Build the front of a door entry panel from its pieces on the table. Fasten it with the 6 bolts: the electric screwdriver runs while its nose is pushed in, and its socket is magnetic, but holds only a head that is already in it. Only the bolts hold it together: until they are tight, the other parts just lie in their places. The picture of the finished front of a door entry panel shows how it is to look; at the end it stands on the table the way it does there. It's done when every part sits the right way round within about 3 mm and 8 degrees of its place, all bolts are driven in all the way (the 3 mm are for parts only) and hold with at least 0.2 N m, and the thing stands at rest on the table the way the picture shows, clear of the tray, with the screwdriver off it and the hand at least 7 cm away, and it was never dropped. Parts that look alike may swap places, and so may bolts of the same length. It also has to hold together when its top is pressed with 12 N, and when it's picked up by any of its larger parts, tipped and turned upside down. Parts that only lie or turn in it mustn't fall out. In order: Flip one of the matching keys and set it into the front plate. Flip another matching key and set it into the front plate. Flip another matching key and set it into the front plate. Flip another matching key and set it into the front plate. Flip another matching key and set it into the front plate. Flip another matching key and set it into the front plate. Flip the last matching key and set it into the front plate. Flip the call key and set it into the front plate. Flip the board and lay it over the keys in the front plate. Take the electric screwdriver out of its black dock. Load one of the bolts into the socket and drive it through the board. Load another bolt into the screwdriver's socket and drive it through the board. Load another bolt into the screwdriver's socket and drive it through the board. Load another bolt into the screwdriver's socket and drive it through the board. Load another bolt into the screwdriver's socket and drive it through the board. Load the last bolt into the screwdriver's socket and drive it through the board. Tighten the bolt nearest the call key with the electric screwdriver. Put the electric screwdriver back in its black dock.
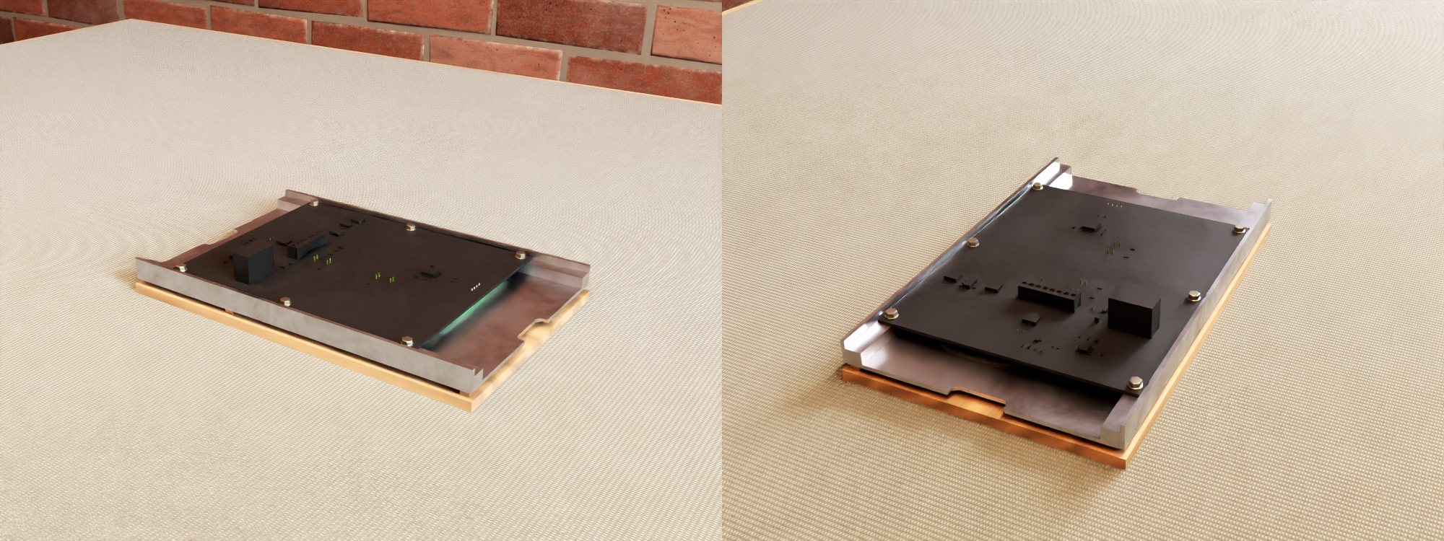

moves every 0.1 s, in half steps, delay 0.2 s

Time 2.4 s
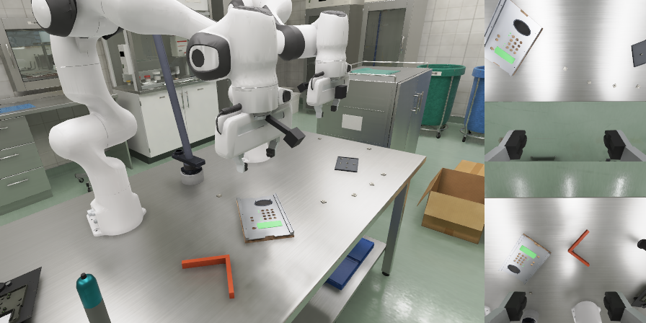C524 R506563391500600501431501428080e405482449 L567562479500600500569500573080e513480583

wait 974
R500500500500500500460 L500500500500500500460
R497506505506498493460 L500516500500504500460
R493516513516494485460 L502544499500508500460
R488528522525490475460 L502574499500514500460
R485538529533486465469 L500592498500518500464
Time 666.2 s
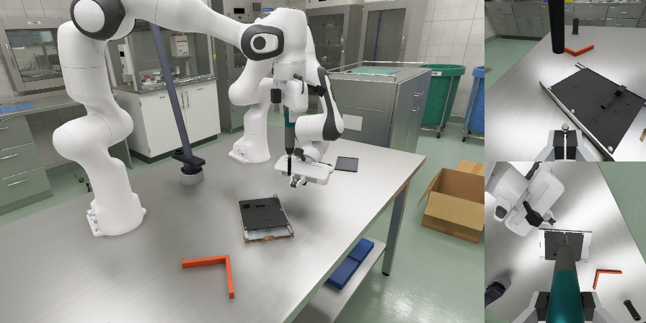C524 R535558460500600500520500402031e415484456 L541622470448534422417500555002e537496548

R575498496500486500500 L552470463488500507500
R558500500500488498500 L538476472490498506500
R537502499500492498500 L525486483
R521500499 L513492491
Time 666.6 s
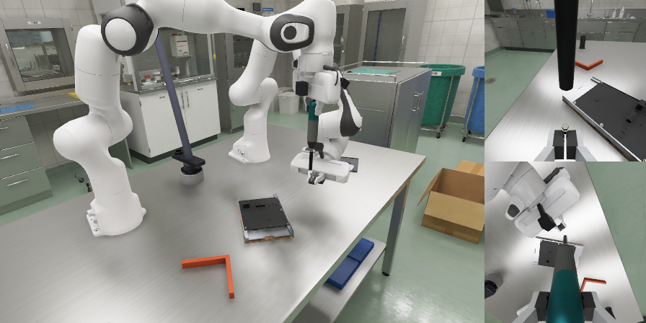C524 R552556459498600500532500405031e432493452 L554614461446525420417500556002e542498548

hold
R502498500 L500498498498500500500
hold
hold
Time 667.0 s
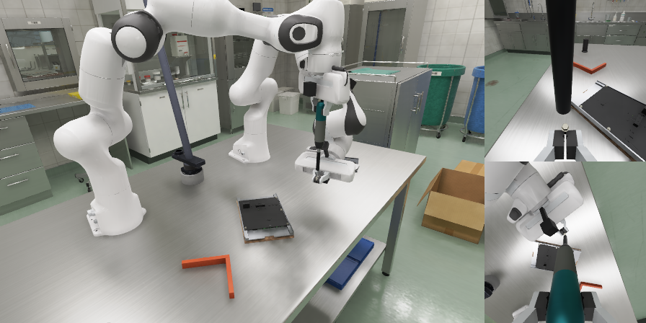C524 R556556458499600500534500406031e437496451 L556613459447524419417500555002e543499548

hold
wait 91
R500504502
R498520501
R495530503
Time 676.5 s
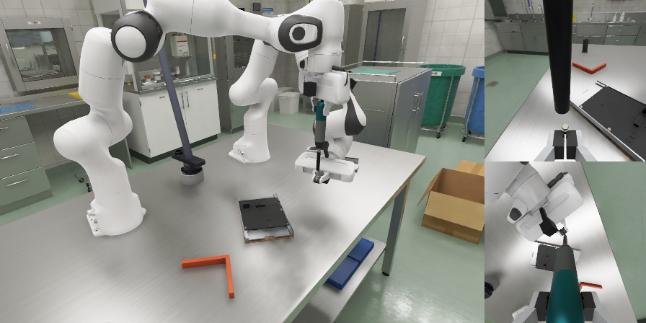C524 R556556458499600500534500406031e437496451 L556613459446523419417501555002e543499548

R498526501
R500514500
R500510498
R500508498
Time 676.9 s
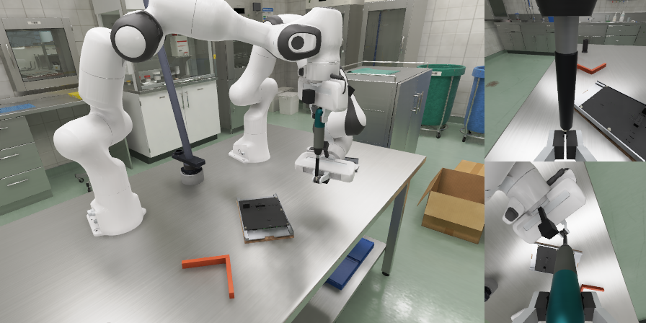C524 R555562459499600500534500406031e437496451 L556613459446523419417501555002e543499548

R500504498
R502504499
R502504500
R500504502
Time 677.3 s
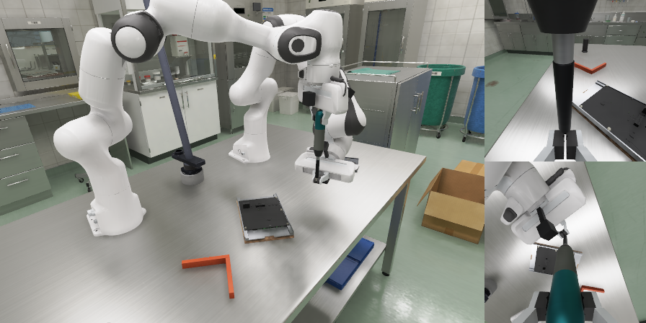C524 R555563459499600500534501406031e437497451 L556613459447524419417500555002e543499548

R497502503500504500500
R496502501500510500500
R496504499500514500500
R499504498500516500500
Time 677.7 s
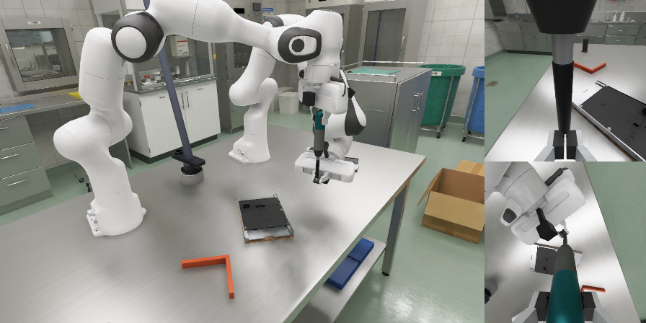C524 R555563459499600500532500405031e437497451 L556613459446524419417501555002e543499548

R500502498500514502500
R502502499500508502500
R502504500500496500500
R500500502500488500500
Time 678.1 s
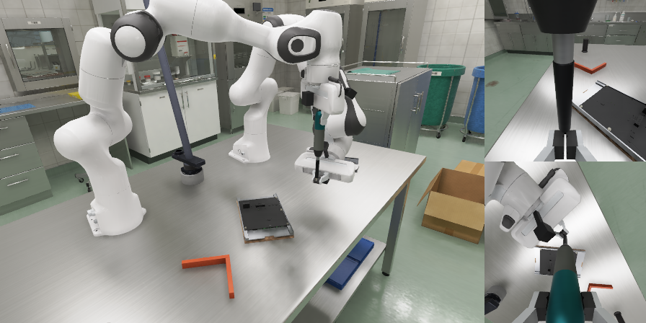C524 R555563459499600500522500402031e437496451 L556613459446523419417501555002e543499548

R499500504500484500500 L500498500
R500500502500484500500
R498500500500488500500
hold
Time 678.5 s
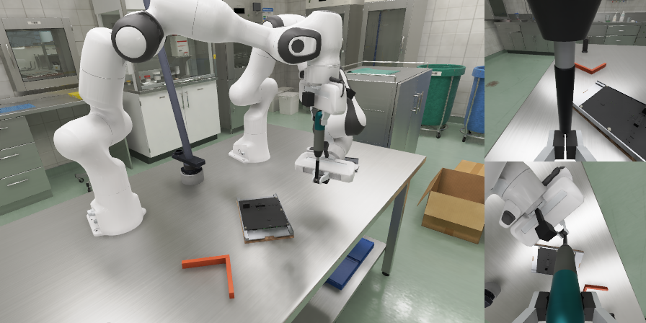C524 R555563459499600499530500405031e437497451 L556613459446523419417500555001e543499548

R499502498502506500500
R500502498502512500500
R502502499500516500500
R502502500500516500500
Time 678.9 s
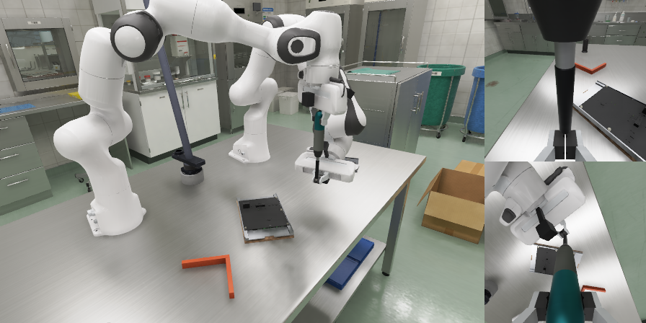C524 R555563459499600500531500405031e437496451 L556613459446524419417501555001e543499548

R500502502500512500500
R500502502500504500500
R500502502500494500500
R498502500500490500500
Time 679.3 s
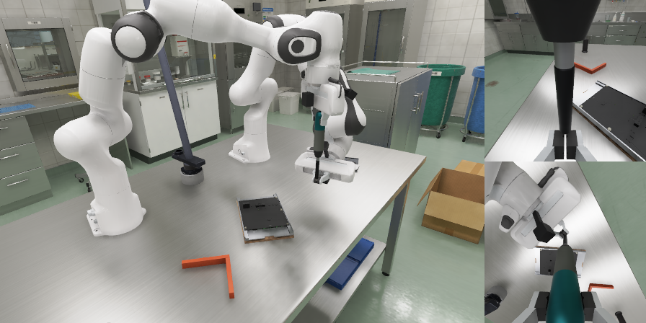C524 R555563459499600500521500402031e437497451 L556613459446524419417500555002e543499548

hold
hold
hold
hold
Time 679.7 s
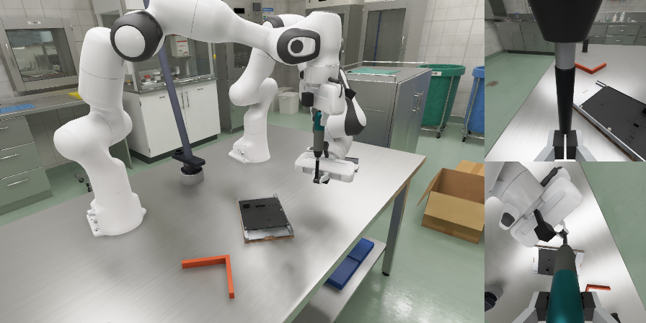C524 R555563459499600500526500403031e437496451 L556613459446524419417501555002e543499548

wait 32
R500500500
R500498500 L500498500500500500514
L500500500500500500507
hold
L500502502
hold
hold
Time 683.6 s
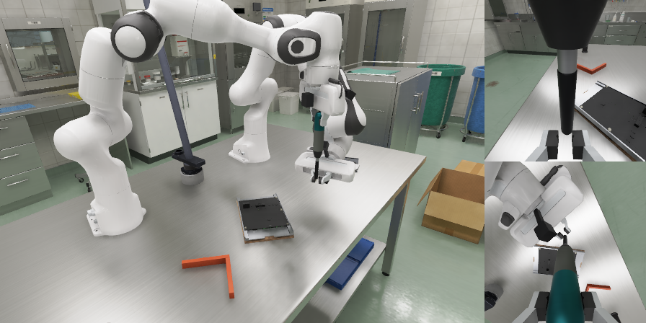C524 R555564459499600500526500403031e437496451 L556613459446524419417501555008e543499548

R500494500
R500490500
R500484500
R502478500
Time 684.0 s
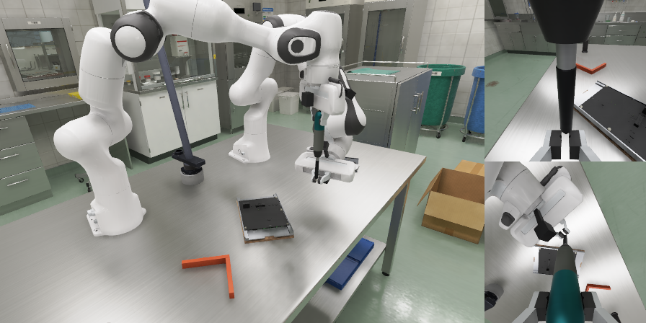C524 R555563459499600500526500403031e437496451 L556613459446524419417501555007e543499548

R489478503 L506498510
R465486510500502500500 L517494531
R438496518500506500500 L507496541496502491500
R416504523500508500500 L463510532493508471500
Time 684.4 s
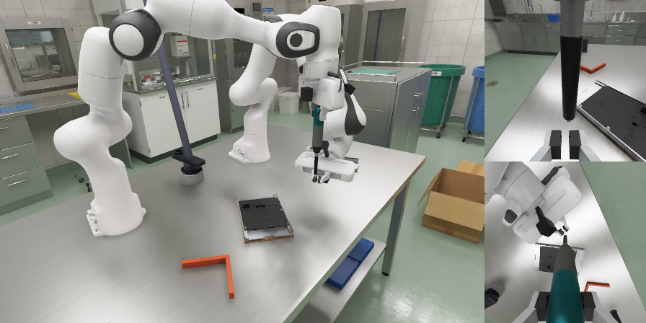C524 R553559459499600500526500403031e436496452 L557613461446524419417501555007e543499548

R404512524500508500500 L441504523486514455500
R402522523500510500500 L461468525484518447500
R404532524500510502500 L501434531485520443500
R406536524500510502500 L529418532485522443500
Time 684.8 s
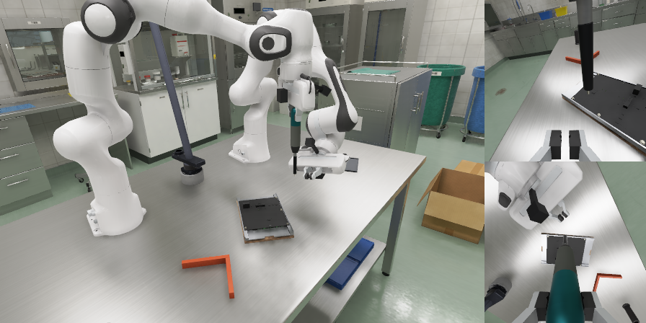C524 R535562464500600500520500402031e420486456 L551613468447530420423524560007e540495552

R406538524500510502500 L547418534485524443500
R406538522500510502500 L556416532485526445500
R406538522500508502500 L556414530487528445500
R408540525500508502500 L560414531487528445500
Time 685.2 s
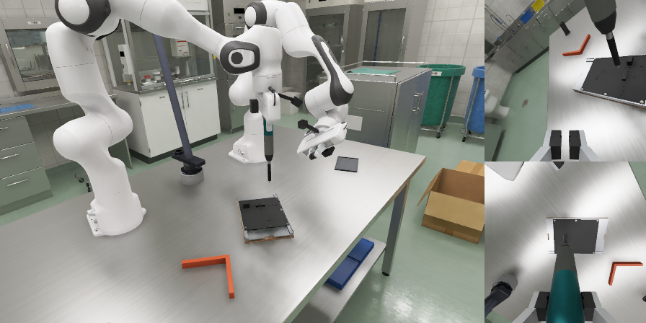C524 R515570470499600500511500401031e404481462 L557596475450542424452560564007e529485567

R416538523500508502500 L560414531486530447500
R430536516500508502500 L562420532488532448500
R450532510500506500500 L565424530488534450500
R474528506500504500500 L569428531488536450500
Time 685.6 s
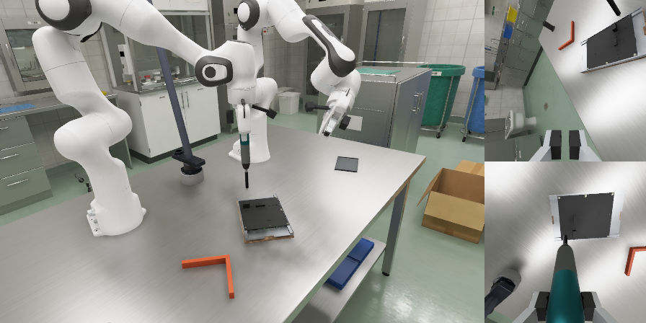C524 R496579474499600500505500400031e389480467 L570577481453554430494578563007e521481580

R489518503 L575434531489536452500
L582444526489538452500
R500500500 L591466522489540454500
L597494515490540456500
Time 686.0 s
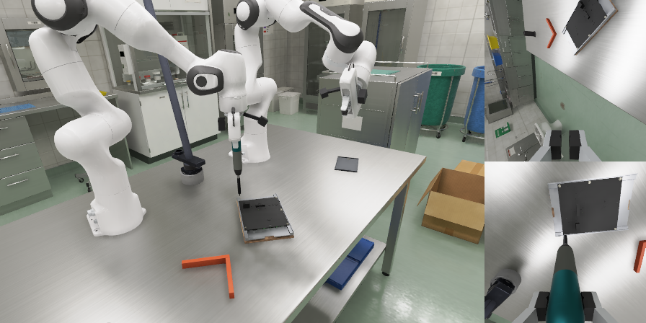C524 R491584476499600500502500400031e385480468 L585563488458564436540576550007e519480585

L593526508492540457500
L582554499492542457500
L571574495492544459500
L558588489493544459500
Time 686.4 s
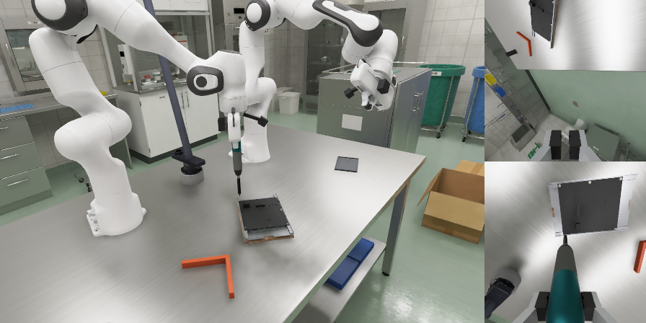C524 R491584476499600500502500400031e385480468 L603562491462572443573562530007e527482579

L548592489495546460500
L542598490495548462500
L542600498495548462500
L537602509496548464500
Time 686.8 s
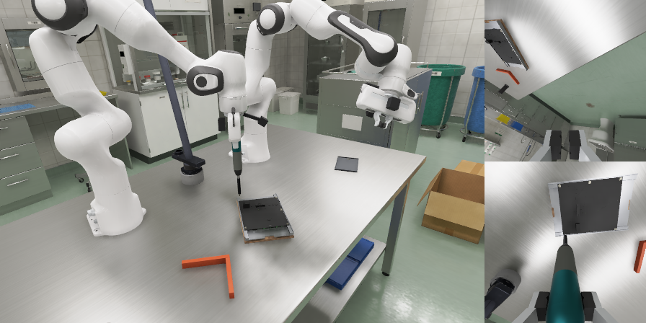C524 R491584476499600500502500400031e385480468 L616579489466581451593537497007e539487568

L533596525498548465500
L526592543498550467500
L518584562500552467500e517516488
L510576579501552469500
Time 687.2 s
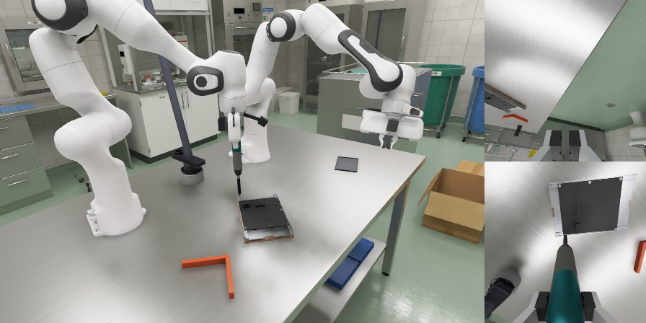C524 R491584476499600500502500400031e385480468 L625600491472588460591511460007e548494560

L501562587501552471500
L497548598503554472500
L488536600504556474500
L483526605506556475500
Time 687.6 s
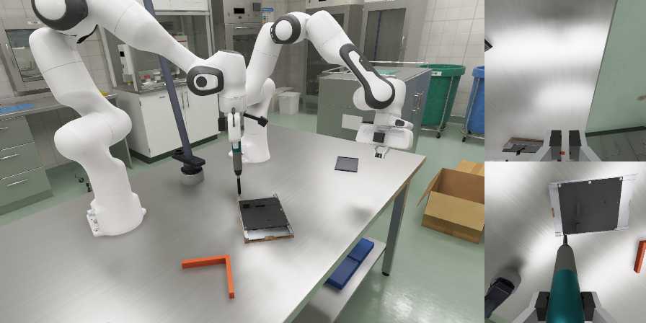C524 R491584476499600500502500400031e385480468 L628617510480593470564489424007e552497560

L480520606508556477500
L481514604507558479500
L481516604509558482500
L481516604511558482500
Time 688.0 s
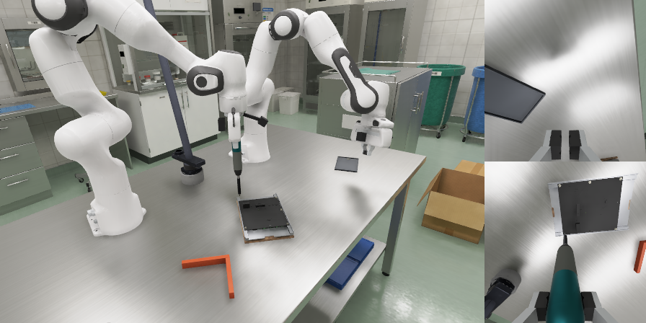C524 R491584476499600500502500400031e385480468 L624622532487597481523484404007e550493566

L481518602510558484500
L483522603512556486500
L484528593513552489500
L488530573511546490500
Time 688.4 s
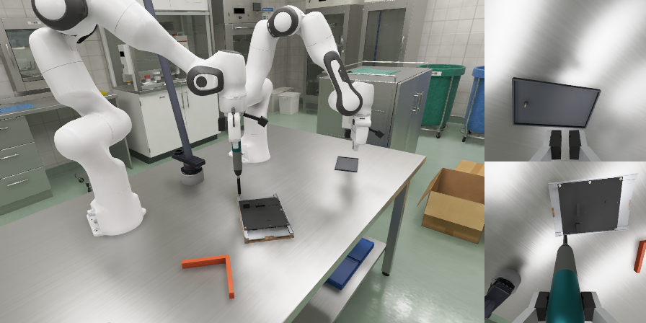C524 R491584476499600500502500400031e385480468 L621626555494599491477490403007e547490573

L492530550508534494500e521508515
L496528526507522496500
L500520508505512497500
L500510502
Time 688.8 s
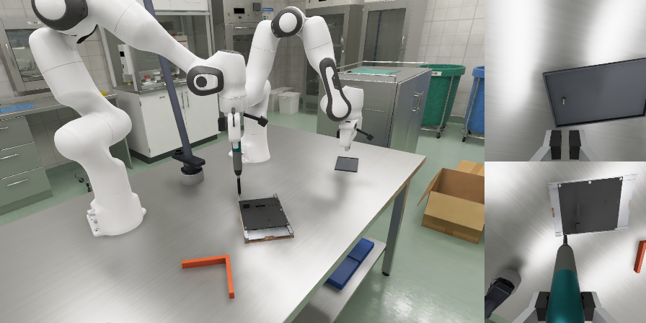C524 R491584476499600500502500400031e385480468 L619632569499600499448499415007e550491577

hold
hold
hold
hold
hold
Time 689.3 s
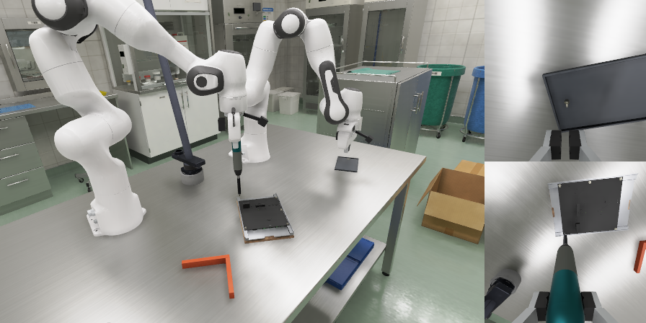C524 R491584476499600500502500400031e385480468 L619634569500600500445500417007e552492576

hold
hold
hold
hold
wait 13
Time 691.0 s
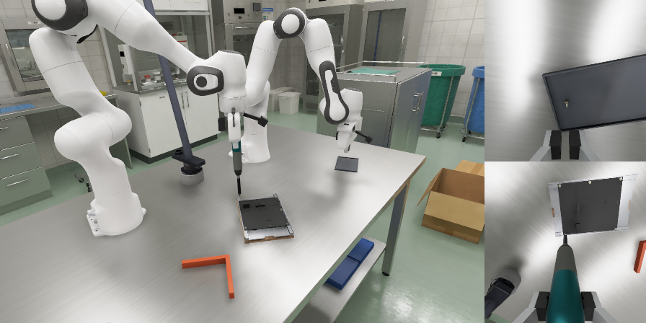C524 R491584476499600500502500400031e385480468 L619634569500600500445500416007e552492576

hold
hold
hold
hold
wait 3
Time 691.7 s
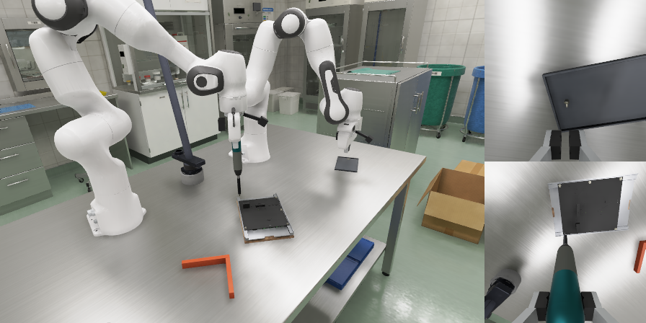C524 R491584476499600500502500400031e385480468 L619634569500600500445500416007e552492576

hold
hold
hold
hold
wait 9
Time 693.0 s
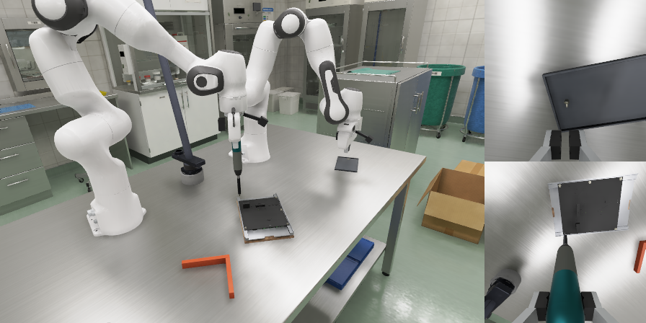C524 R491584476499600500502500400031e385480468 L619634569500600500445500416007e552492576

hold
hold
hold
hold
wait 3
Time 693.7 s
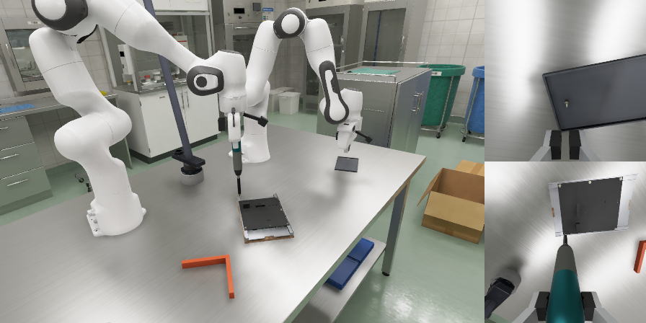C524 R491584476499600500502500400031e385480468 L619634569500600500445500416007e552492576

hold
hold
hold
hold
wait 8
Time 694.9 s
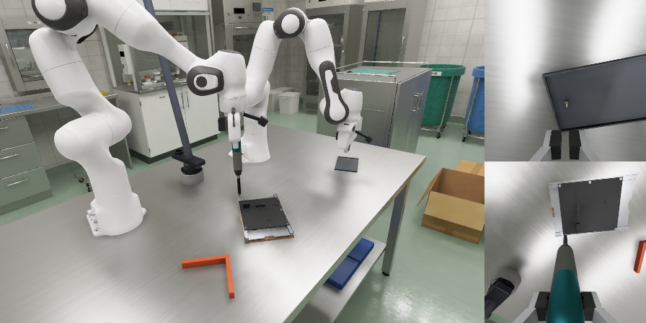C524 R491584476499600500502500400031e385480468 L619634569500600500445500416007e552492576

hold
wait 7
L500502500500500500504e503500511
L505512495
L511526490500498500500e530518505
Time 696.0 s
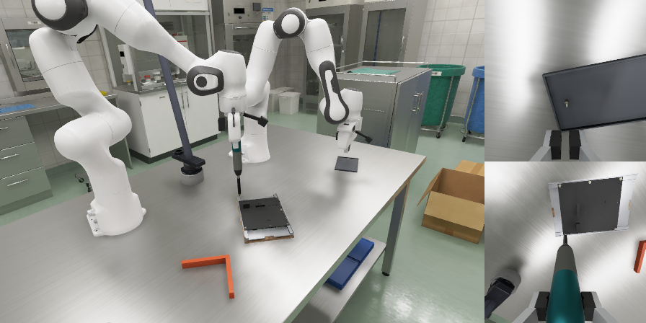C524 R491584476499600500502500400031e385480468 L619634569500600500445500416007e552492576

L513532489500496500500
L512530493498496500500e533522508
L508522494
L502516499
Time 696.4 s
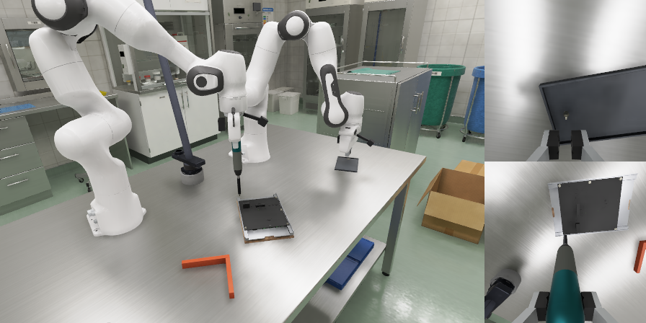C524 R491584476499600500502500400031e385480468 L620639568500600501446501416011e557495577

L500508498e510506511
L500506500
hold
L498504500e504502509
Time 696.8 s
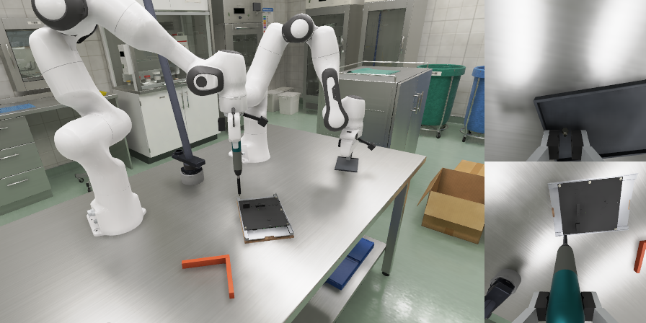C524 R491584476499600500502500400031e385480468 L621642567500600500447500415011e561498579

L500502502500500500495
hold
hold
hold
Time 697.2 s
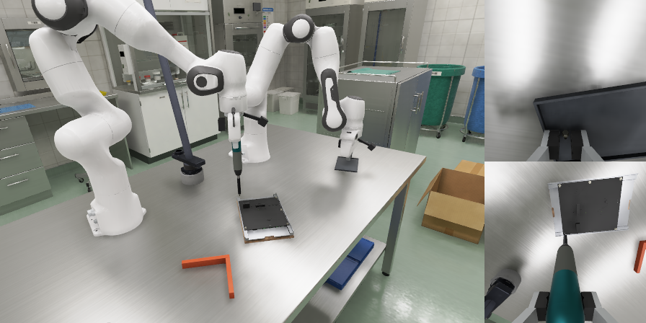C524 R491584476499600500502500400031e385480468 L621643567500600500447500415011e562498580

hold
hold
hold
L499498496
L498498491
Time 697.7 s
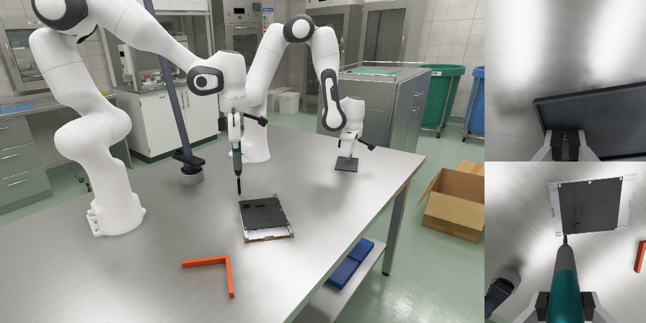C524 R491584476499600500502500400031e385480468 L621643567500600500447500415006e562498580

L498498489e501500506
L499502494500500500506
L501502496
hold
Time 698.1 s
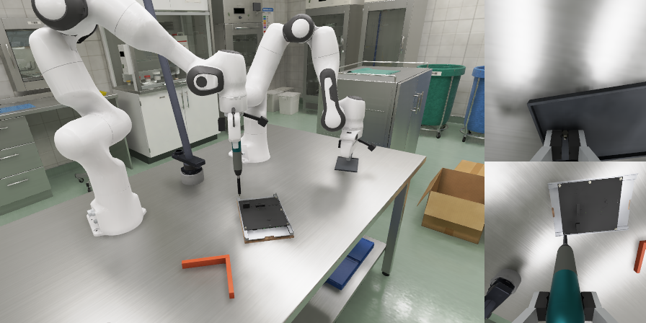C524 R491584476499600500502500400031e385480468 L621643566500600500447500415006e562498581

hold
hold
hold
hold
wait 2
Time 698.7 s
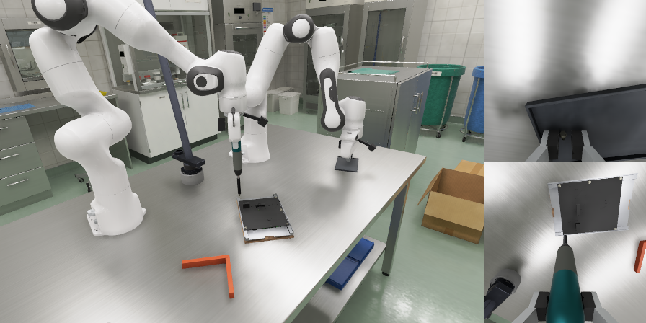C524 R491584476499600500502500400031e385480468 L621643565500600500447500415012e562498581

hold
hold
hold
hold
hold
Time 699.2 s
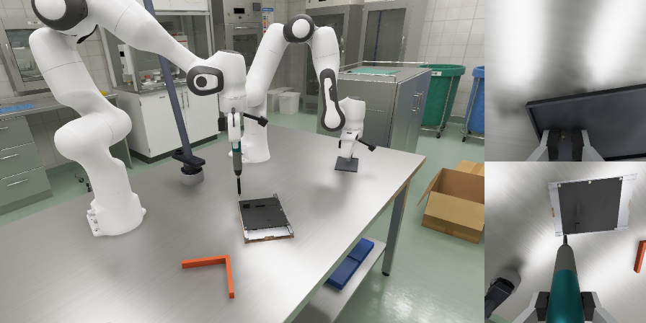C524 R491584476499600500502500400031e385480468 L621643565500600500447500415012e562498581

hold
hold
hold
hold
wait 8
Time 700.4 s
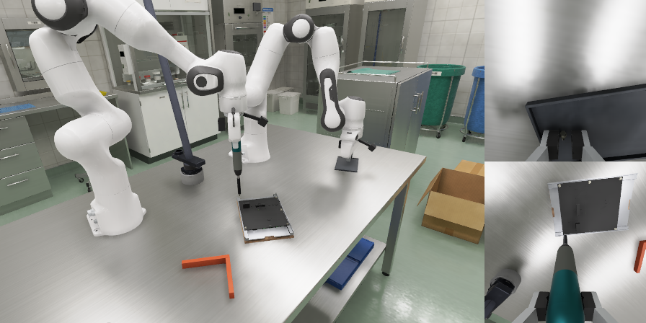C524 R491584476499600500502500400031e385480468 L621643565500600500447500415012e562498581

hold
hold
hold
hold
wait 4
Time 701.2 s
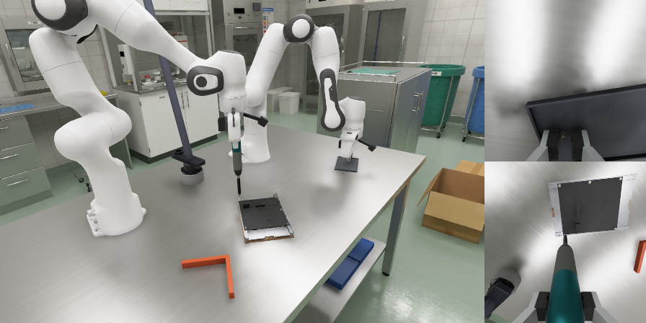C524 R491584476499600500502500400031e385480468 L621643565500600500447500415012e562498581

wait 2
R500504500 L497500503
R498518501 L492498506500498500500
R498528501 L487500509500496500500e497496514
R498524501 L487502509
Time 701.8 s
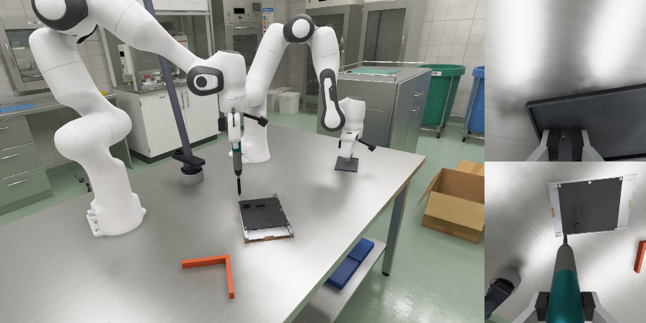C524 R491585476499600500502500400031e385480468 L621643565500600500447500415012e562498581

R500516502 L492504508
R500510502 L497502503
R500506500 L500504502
R503500497
